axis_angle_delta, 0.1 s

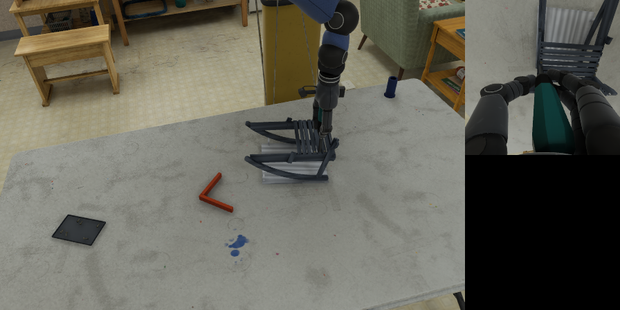R 923 -261 234, -5 -1 -100, -97 25 5, 17, tips 0 -22 176, 15 17 177, -15 18 177. Base. Camera 1865 -703 1038, -74 11 -66, 21 97 -7

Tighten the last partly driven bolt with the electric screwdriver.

position: 0.0 0.0 -0.2; rotation: -0.87 -0.41 -0.26 0.1; gripper: 0.2; thumb: 0.0 2.0 -0.8; index: 0.0 -1.8 -0.8; middle: 0.0 -1.7 -0.6
